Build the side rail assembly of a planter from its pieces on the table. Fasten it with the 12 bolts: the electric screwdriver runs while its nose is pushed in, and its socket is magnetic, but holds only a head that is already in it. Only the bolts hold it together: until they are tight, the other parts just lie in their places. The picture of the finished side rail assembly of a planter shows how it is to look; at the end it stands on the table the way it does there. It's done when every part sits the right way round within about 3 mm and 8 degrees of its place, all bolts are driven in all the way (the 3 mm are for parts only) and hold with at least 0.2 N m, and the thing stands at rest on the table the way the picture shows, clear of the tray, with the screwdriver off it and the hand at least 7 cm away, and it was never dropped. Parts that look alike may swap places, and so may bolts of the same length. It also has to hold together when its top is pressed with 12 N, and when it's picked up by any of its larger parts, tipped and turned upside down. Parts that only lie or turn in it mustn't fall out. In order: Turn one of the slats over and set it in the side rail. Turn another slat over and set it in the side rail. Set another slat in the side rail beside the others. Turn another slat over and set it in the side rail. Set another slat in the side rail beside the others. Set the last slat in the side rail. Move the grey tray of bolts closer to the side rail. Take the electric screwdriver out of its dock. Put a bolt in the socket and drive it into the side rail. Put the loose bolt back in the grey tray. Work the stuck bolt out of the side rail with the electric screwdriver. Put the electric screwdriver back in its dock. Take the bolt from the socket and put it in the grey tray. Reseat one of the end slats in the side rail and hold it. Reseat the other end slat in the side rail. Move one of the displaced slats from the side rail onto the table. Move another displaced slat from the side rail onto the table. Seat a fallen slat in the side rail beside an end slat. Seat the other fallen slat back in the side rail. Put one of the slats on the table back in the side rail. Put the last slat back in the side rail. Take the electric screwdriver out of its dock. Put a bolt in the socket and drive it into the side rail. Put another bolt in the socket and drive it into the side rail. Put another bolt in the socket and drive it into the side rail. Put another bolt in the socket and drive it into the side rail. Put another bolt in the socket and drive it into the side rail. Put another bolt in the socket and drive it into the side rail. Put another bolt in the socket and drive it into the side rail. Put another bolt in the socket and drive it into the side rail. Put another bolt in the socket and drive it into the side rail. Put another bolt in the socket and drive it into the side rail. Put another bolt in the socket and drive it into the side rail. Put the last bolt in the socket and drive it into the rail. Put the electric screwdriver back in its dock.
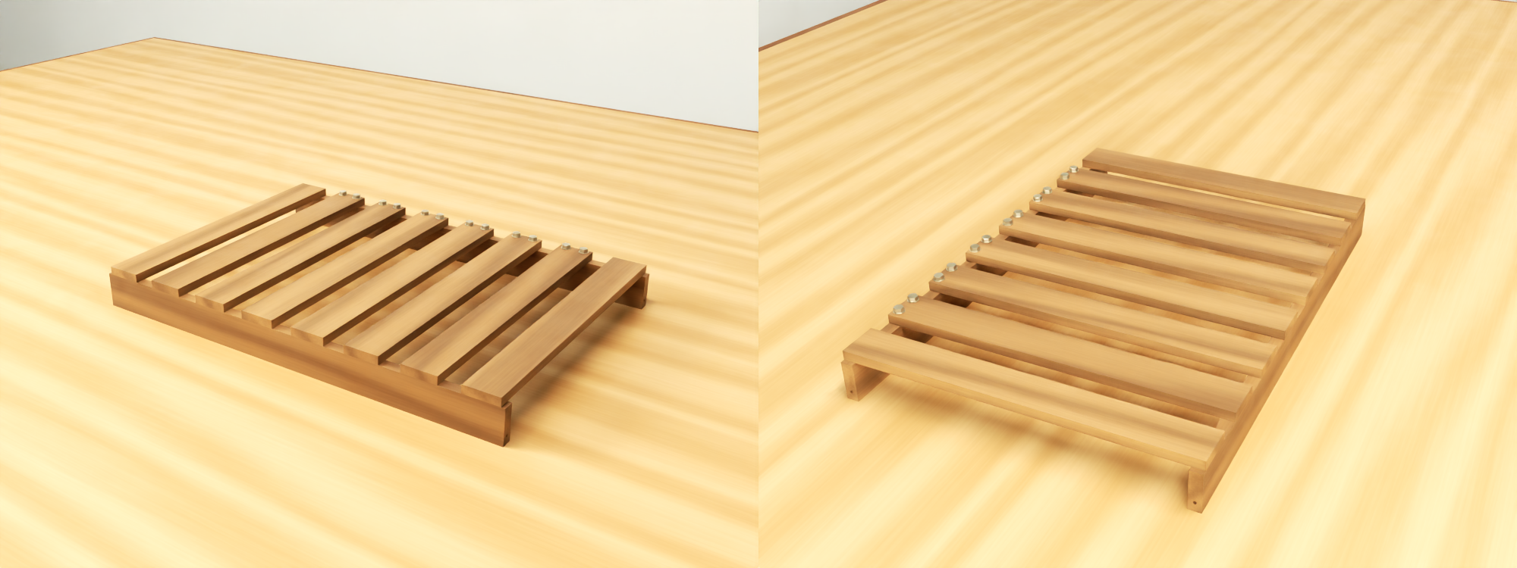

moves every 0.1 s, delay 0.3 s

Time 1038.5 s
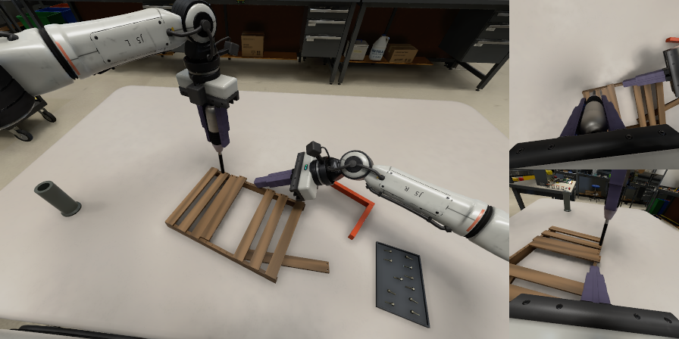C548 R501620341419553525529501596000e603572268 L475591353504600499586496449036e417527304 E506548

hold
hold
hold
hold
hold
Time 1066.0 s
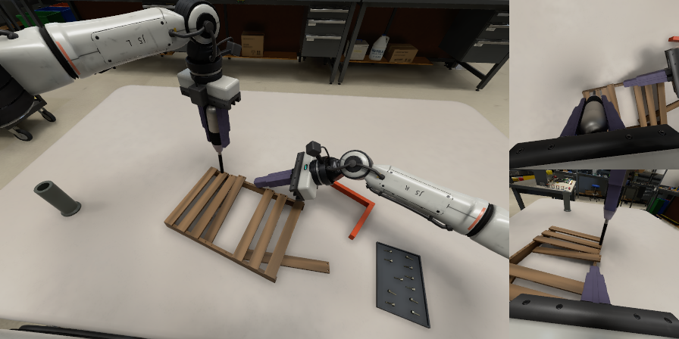C548 R501620341419553524529501596000e603571268 L475591353501600501586499450036e418527304 E506548

R500491500
R495487501500500500500
R488488502
R478491504501500501500
R469494506501500502500
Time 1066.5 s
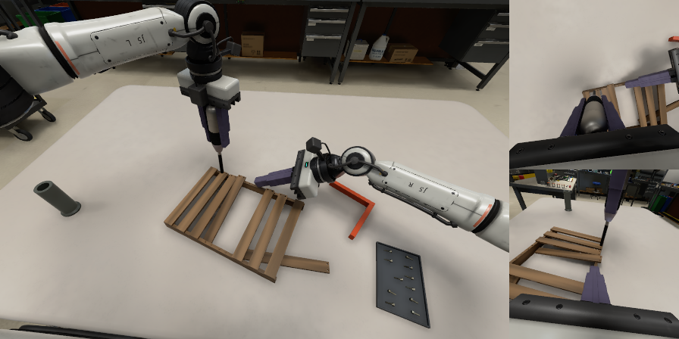C548 R501617340420555523529502596000e604569269 L475591353501600500586499450036e417527304 E506548

R462497507501500503500
R459498509501500503500
R462500508501500502500
R468502506501500502500
R477506504
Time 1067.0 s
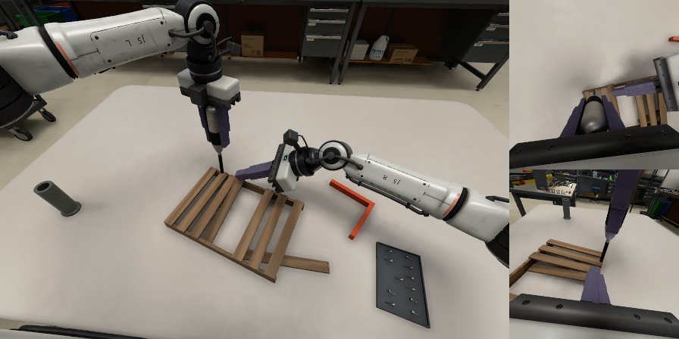C548 R485613343418552524529501596000e596569275 L475591353501600500586499450036e417527304 E506548

R486510502500501501500
R494511501
R499509500
R501507500
R500506500
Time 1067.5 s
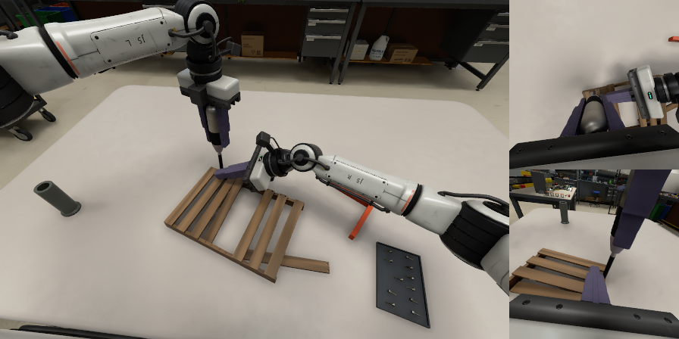C548 R472616346416549524529502596000e584572280 L475591353502600500586499450036e417527304 E506548

R500508500
R501510499
R502512498
R502513498
R501514498
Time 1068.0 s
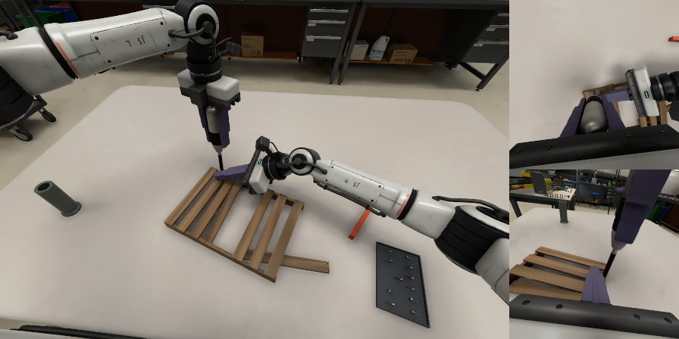C548 R471618346416548525529501596000e582574279 L475591353502600501586499450036e417527304 E506548

R501515498
hold
hold
hold
hold
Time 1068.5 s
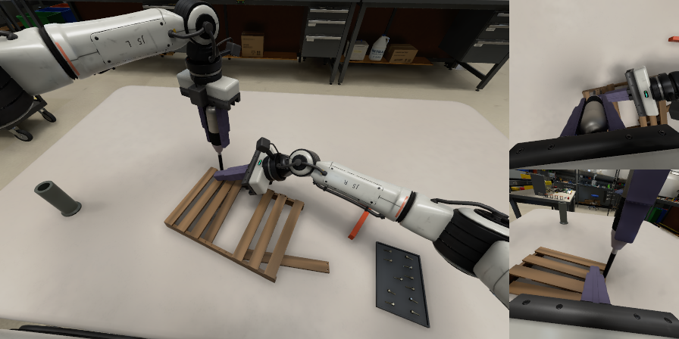C548 R471618347415546526529501596000e582575279 L475591353502600501586499450036e417527304 E506548

hold
hold
L500500500500500499500
hold
hold
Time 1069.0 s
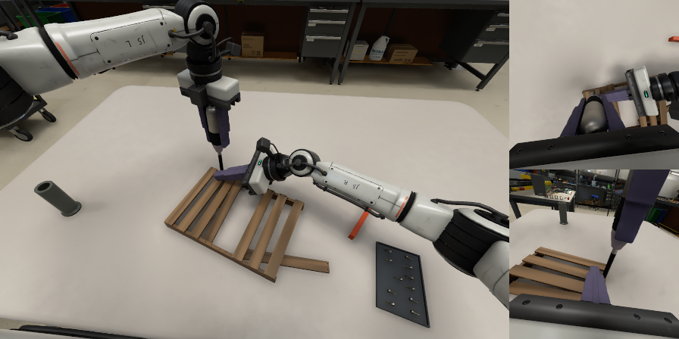C548 R471618347415546526529501596000e582575279 L475591353502600501586499450036e417527304 E506548

hold
hold
hold
hold
hold
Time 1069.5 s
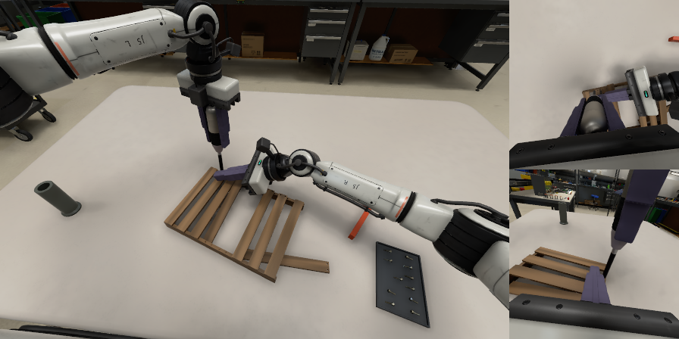C548 R471618347415546526529501596000e582575279 L475591353502600501586499450036e417527304 E506548

hold
hold
hold
hold
hold
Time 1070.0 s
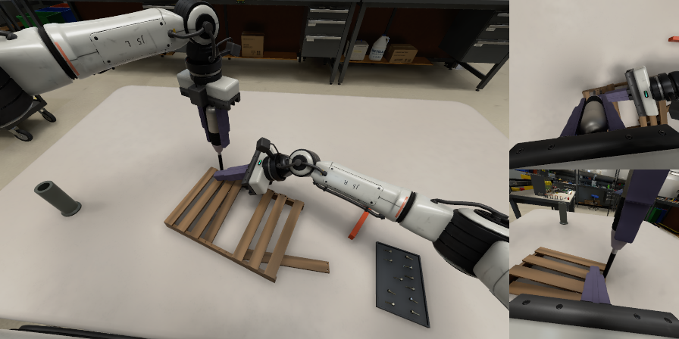C548 R471618347415546526529501596000e582575279 L475591353502600501586499450036e417527304 E506548

hold
hold
hold
hold
hold
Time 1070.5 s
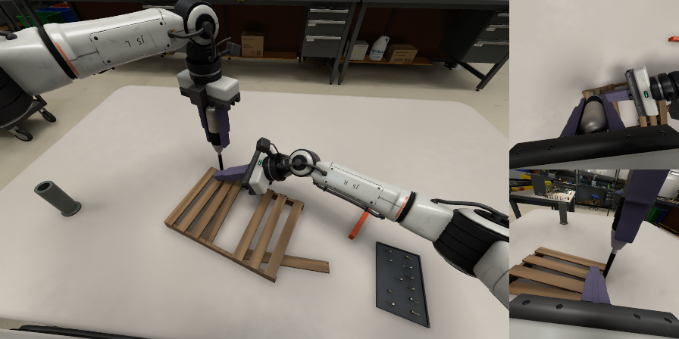C548 R471618347415546526529501596000e582575279 L475591353502600501586499450036e417527304 E506548

hold
hold
hold
hold
hold
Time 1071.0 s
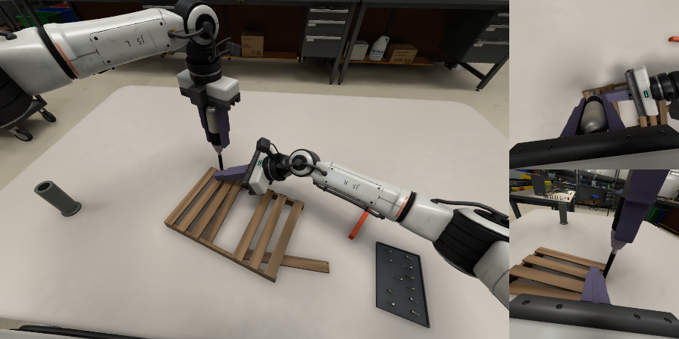C548 R471618347415546526529501596000e582575279 L475591353502600501586499450036e417527304 E506548

hold
hold
hold
hold
hold
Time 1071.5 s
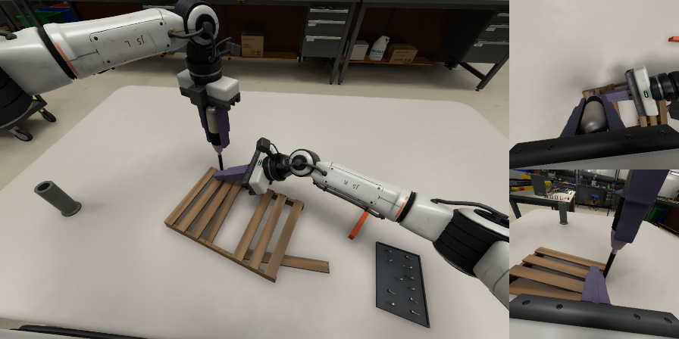C548 R471618347415546526529501596000e582575279 L475591353502600501586499450036e417527304 E506548

hold
hold
hold
hold
hold
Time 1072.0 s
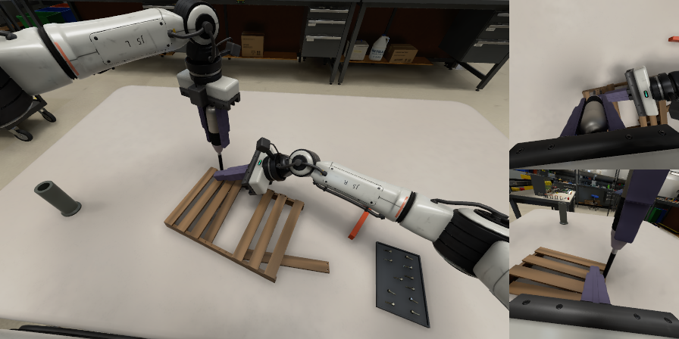C548 R471618347415546526529501596000e582575279 L475591353502600501586499450036e417527304 E506548

hold
hold
hold
hold
hold
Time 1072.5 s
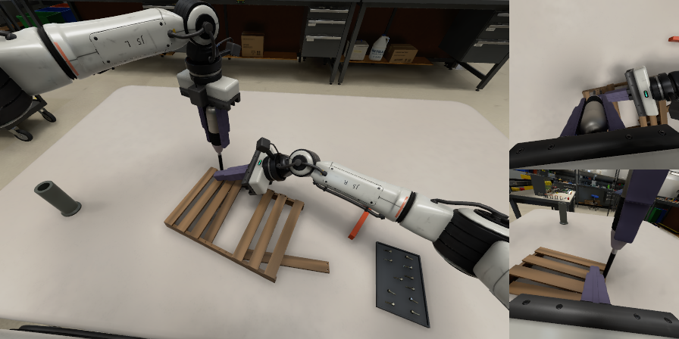C548 R471618347415546526529501596000e582575279 L475591353502600501586499450036e417527304 E506548

hold
hold
hold
hold
hold
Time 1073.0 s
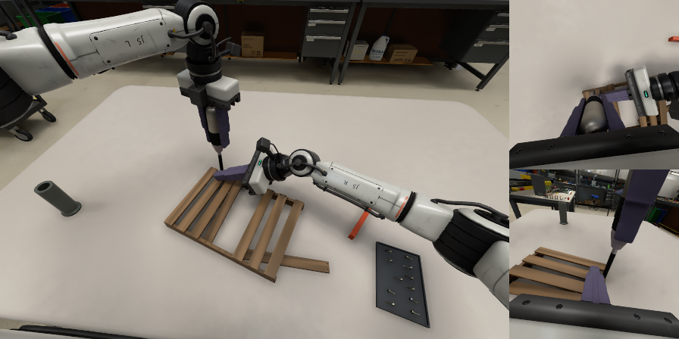C548 R471618347415546526529501596000e582575279 L475591353502600501586499450036e417527304 E506548

hold
hold
hold
hold
hold
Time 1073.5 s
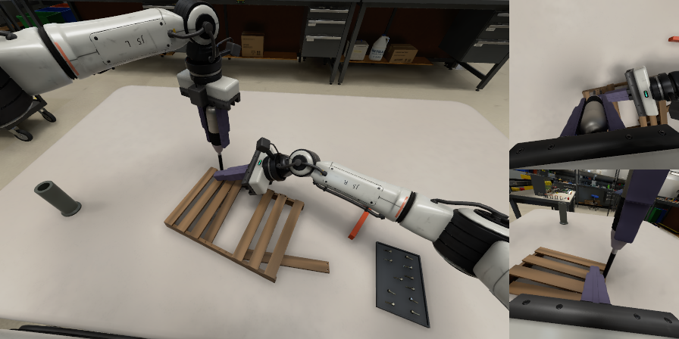C548 R471618347415546526529501596000e582575279 L475591353502600501586499450036e417527304 E506548

hold
hold
hold
hold
hold
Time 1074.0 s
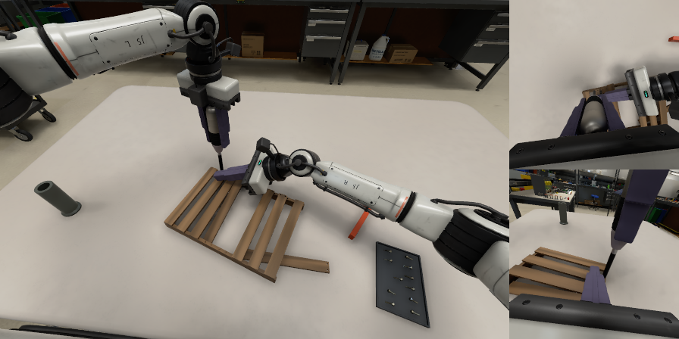C548 R471618347415546526529501596000e582575279 L475591353502600501586499450036e417527304 E506548

hold
hold
hold
hold
hold
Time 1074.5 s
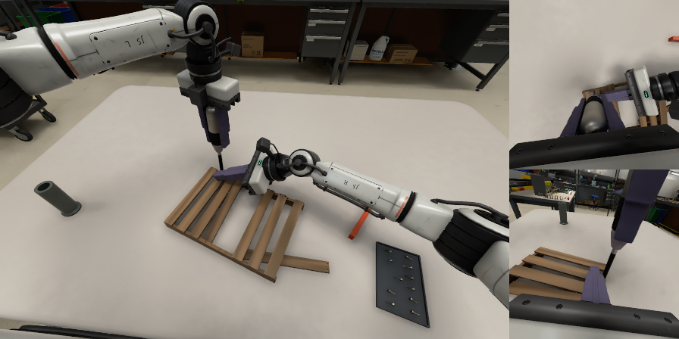C548 R471618347415546526529501596000e582575279 L475591353502600501586499450036e417527304 E506548

hold
hold
hold
hold
hold
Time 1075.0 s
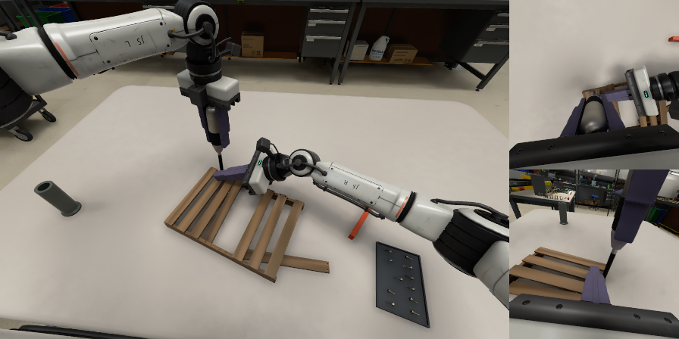C548 R471618347415546526529501596000e582575279 L475591353502600501586499450036e417527304 E506548

L499500499
L498499497
L498499497
hold
hold
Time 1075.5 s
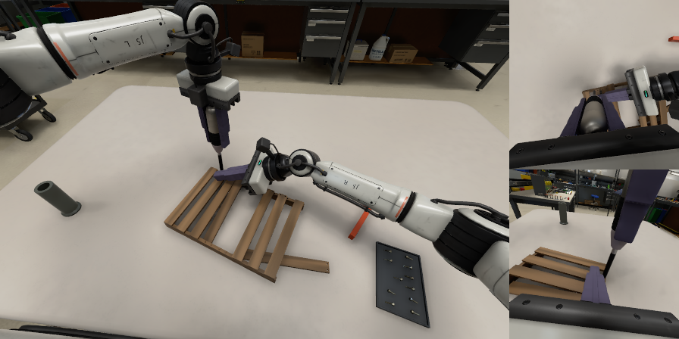C548 R471618347415546526529501596000e582575279 L474591353502600501586499450036e417527304 E506548

hold
hold
hold
hold
hold
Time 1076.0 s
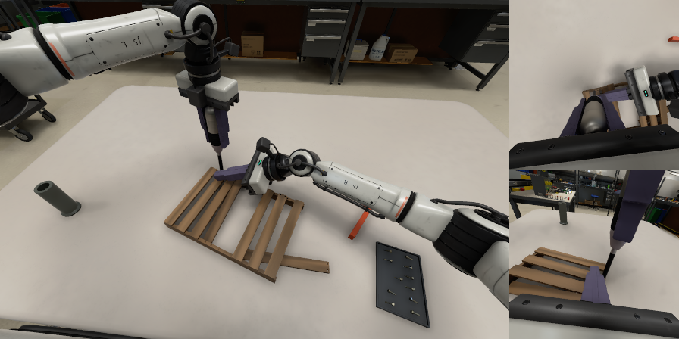C548 R471618347415546526529501596000e582575279 L474591352502600502586499450036e416527304 E506548

hold
hold
hold
hold
hold
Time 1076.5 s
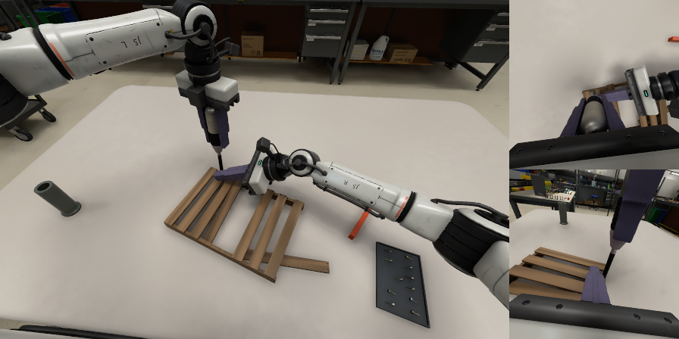C548 R471618347415546526529501596000e582575279 L474591352502600502586499450036e416527304 E506548

hold
hold
hold
hold
hold
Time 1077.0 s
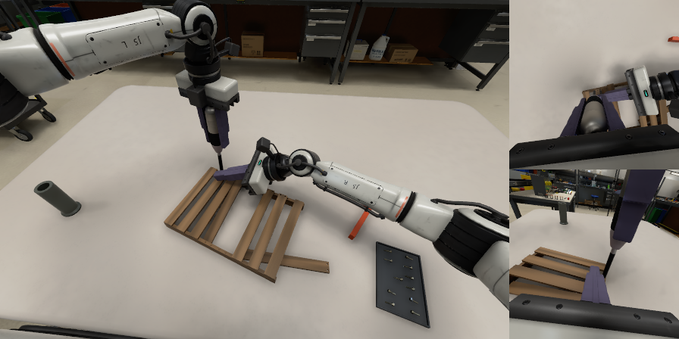C548 R471618347415546526529501596000e582575279 L474591352502600502586499450036e416527304 E506548

hold
hold
hold
hold
hold
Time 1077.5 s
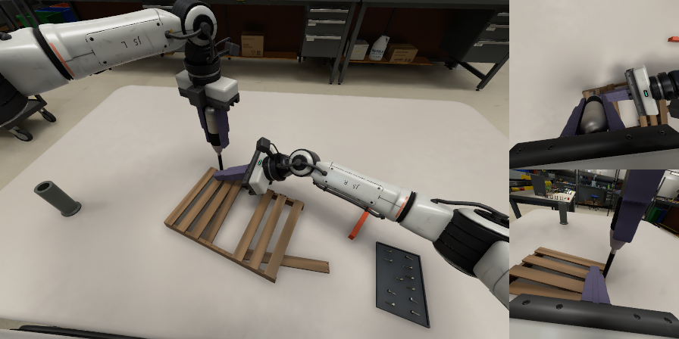C548 R471618347415546526529501596000e582575279 L474591352502600502586499450036e416527304 E506548

hold
hold
hold
hold
hold
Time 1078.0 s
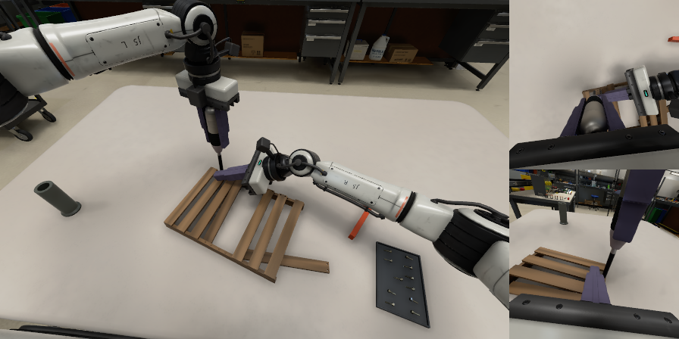C548 R471618347415546526529501596000e582575279 L474591352502600502586499450036e416527304 E506548

hold
hold
hold
hold
hold
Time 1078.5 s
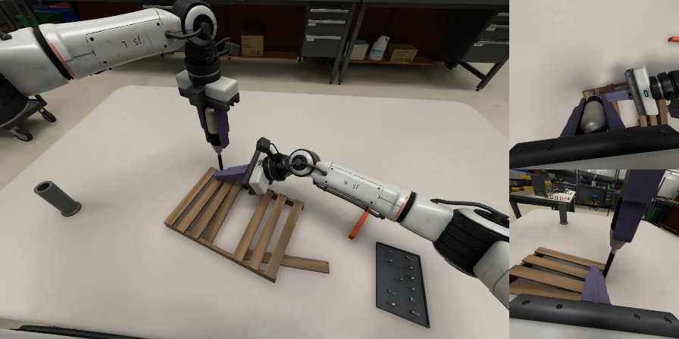C548 R471618347415546526529501596000e582575279 L474591352502600502586499450036e416527304 E506548

hold
hold
hold
hold
hold
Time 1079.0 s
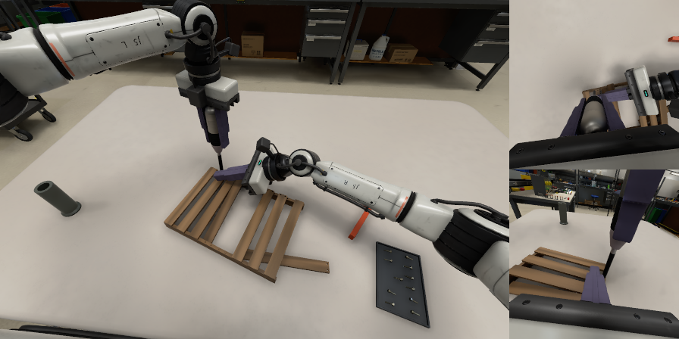C548 R471618347415546526529501596000e582575279 L474591352502600502586499450036e416527304 E506548

hold
hold
hold
hold
L498499497
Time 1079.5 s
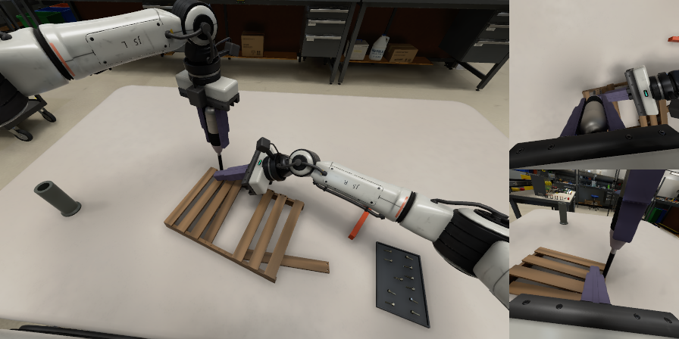C548 R471618347415546526529501596000e582575279 L474591352502600502586499450036e416527304 E506548

L498499495501500499500
L497499494
L498499495500500499500
hold
hold
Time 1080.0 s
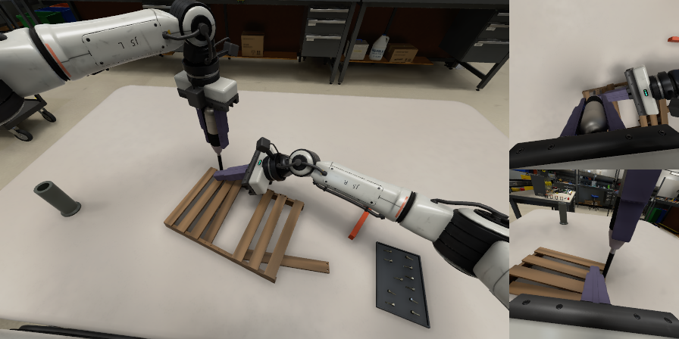C548 R471618346415546526529501596000e582575279 L474591352503600503586499450036e415527303 E506548

hold
hold
hold
hold
hold
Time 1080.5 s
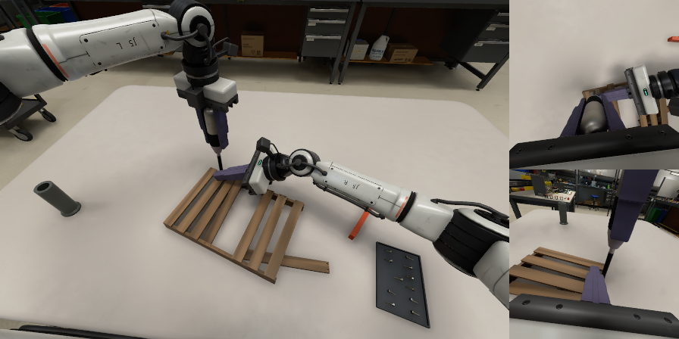C548 R471618346415546526529501596000e582575278 L474591351503600503587499450036e414527303 E506548

hold
hold
hold
hold
hold
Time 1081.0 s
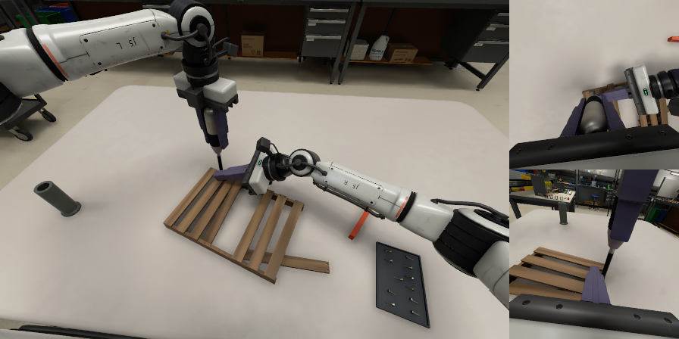C548 R471618346415546526529501596000e582575278 L474591351503600503586499450036e414527303 E506548

hold
hold
hold
hold
hold
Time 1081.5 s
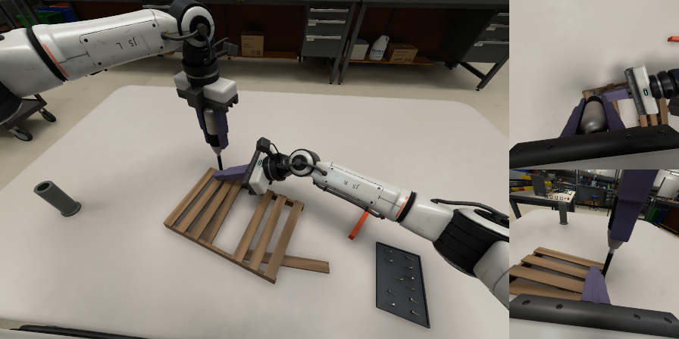C548 R471618346415546526529501596000e582575278 L474591351503600503586499450036e414527303 E506548

hold
hold
hold
hold
hold
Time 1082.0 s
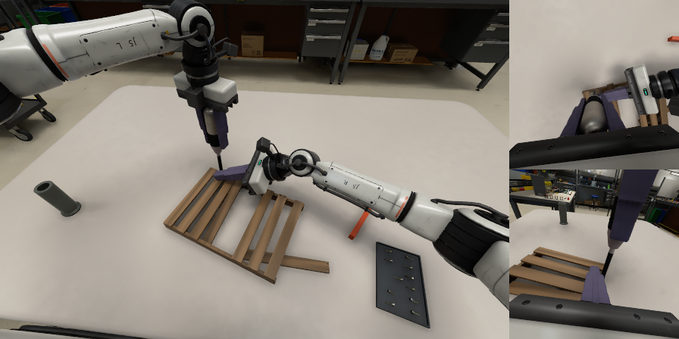C548 R471618346415546526529501596000e582575279 L474591351503600503586499450036e414527303 E506548

hold
hold
hold
hold
hold
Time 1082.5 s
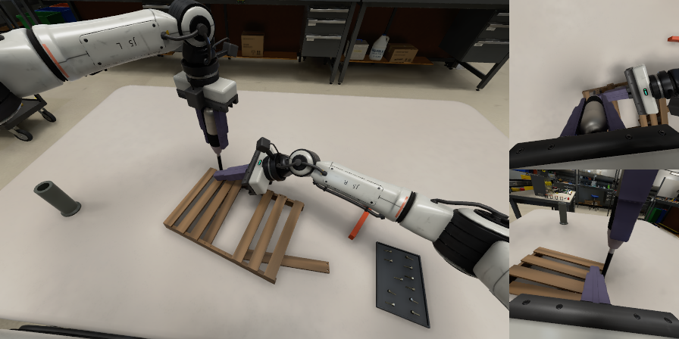C548 R471618346415546526529501596000e582575279 L474591351503600503586499450036e414527303 E506548

hold
hold
hold
hold
hold
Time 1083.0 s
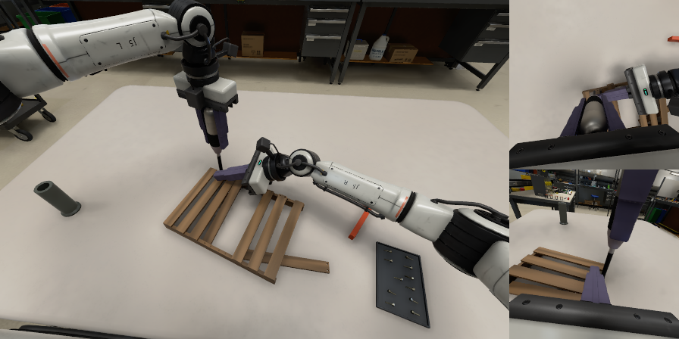C548 R471618346415546526529501596000e582575279 L474591351503600503586499450036e414527303 E506548

hold
hold
hold
hold
L499499497
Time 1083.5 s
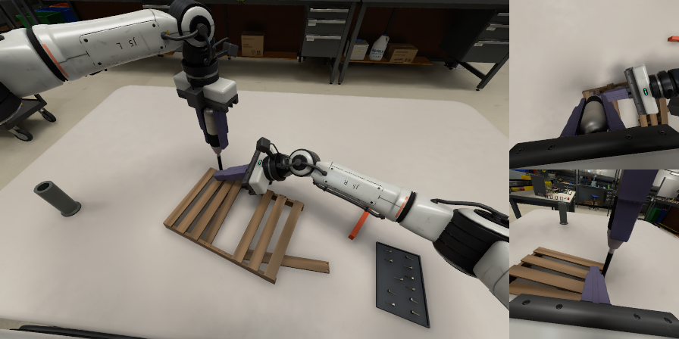C548 R471618346415546526529501596000e582575279 L474591351503600503586499450036e414527303 E506548

hold
hold
L498499495502500499500
L497499494503500498500e489496496
L498499494
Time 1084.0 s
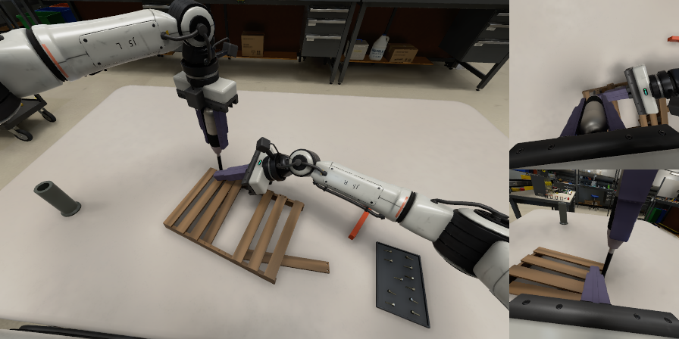C548 R471618346415546526529501596000e582575279 L474591351503600503586499450036e414527303 E506548

L498500495
hold
hold
hold
hold
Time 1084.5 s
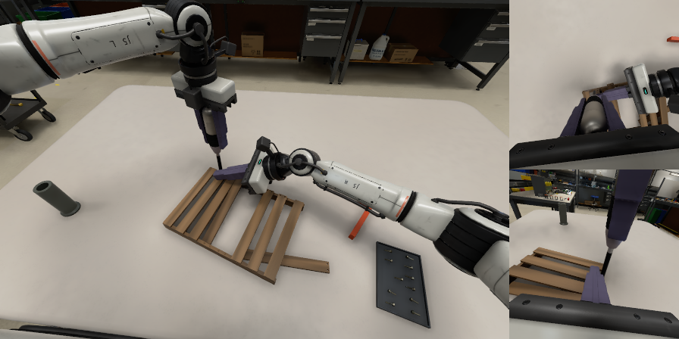C548 R471617346415546526529501596000e582575278 L474590351503600504587499450036e412526302 E506548

hold
hold
hold
hold
hold
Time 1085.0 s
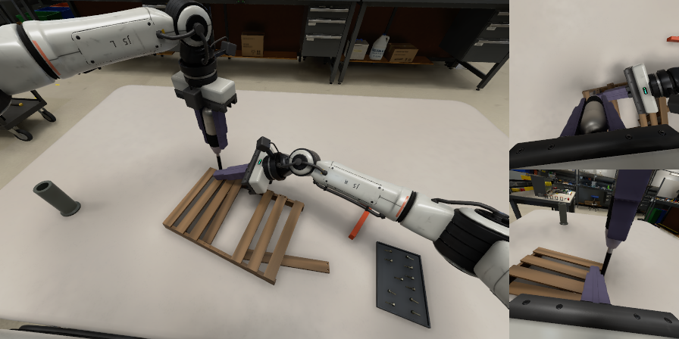C548 R471617346415546526529501596000e582575278 L474590350503600504587499450036e412526302 E506548

hold
hold
hold
hold
hold
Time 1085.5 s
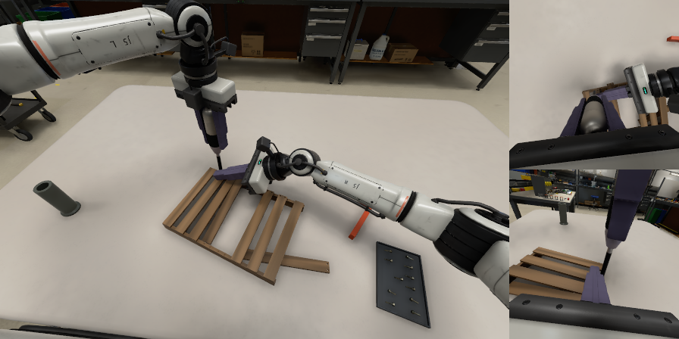C548 R471618346415546526529501596000e582575279 L474590350503600504587499450036e412526302 E506548

R503516497
hold
hold
hold
hold
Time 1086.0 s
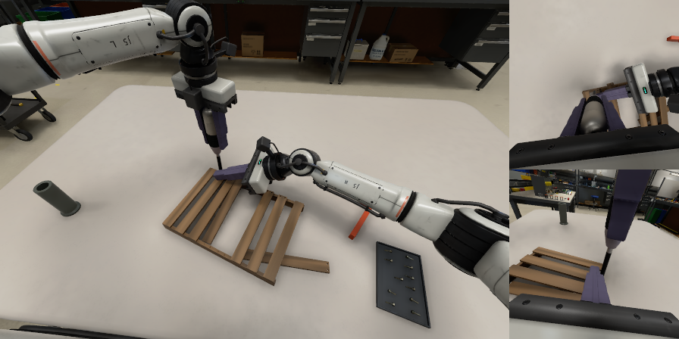C548 R471618346415546526529501596000e582575279 L474590350503600504587499450036e412526302 E506548

hold
hold
hold
hold
hold
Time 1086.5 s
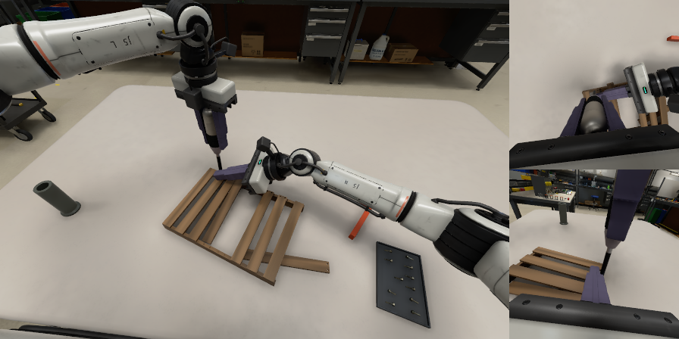C548 R471618346415546525529501596000e582575278 L474590350503600504587499450036e412526302 E506548

hold
hold
hold
hold
hold
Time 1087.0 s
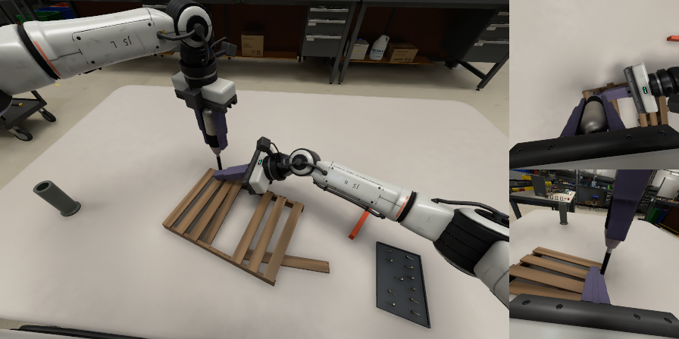C548 R471618346415546525529501596000e582575278 L474590350503600504587499450036e412526302 E506548

hold
hold
hold
hold
hold
